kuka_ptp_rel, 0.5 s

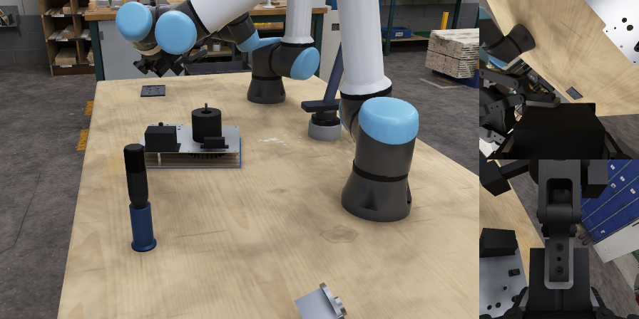R joints 30 -1 140 198 95 -43, 449 -71 257, 79 33 -52, 61 -50 62, 49. L joints 13 12 109 113 27 130, 475 -35 260, -25 -86 -45, 75 12 -65, 70. Camera 562 1199 510, -22 -88 -41, -97 24 0

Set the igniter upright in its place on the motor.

R: PTP_REL {A1 0.03, A2 -0.05, A3 -0.05, A4 -0.22, A5 0.09, A6 0.03}
R: GRIP(59.8)
L: PTP_REL {A1 0.00, A2 0.01, A3 0.03, A4 0.06, A5 0.00, A6 0.02}
L: GRIP(60.1)
